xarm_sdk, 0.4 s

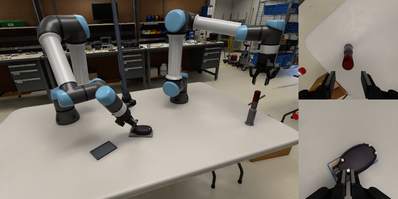R 399 -31 83, -32 44 -84, 80 60 1, 6. L 516 666 276, 1 1 -100, -63 -78 -1, 48. Camera 1144 -149 581, -87 25 -43, 30 95 -4
right.set_servo_cartesian([399.4, -30.7, 82.9, 179.3, -32.9, 127.4])
right.set_gripper_position(61)
left.set_servo_cartesian([516.1, 665.7, 275.6, -179.5, -0.1, -38.8])
left.set_gripper_position(480)

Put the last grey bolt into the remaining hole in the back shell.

right.set_servo_cartesian([402.5, -30.0, 82.4, 179.9, -33.5, 129.7])
right.set_gripper_position(1)
left.set_servo_cartesian([516.2, 665.6, 275.6, -179.5, -0.1, -38.8])
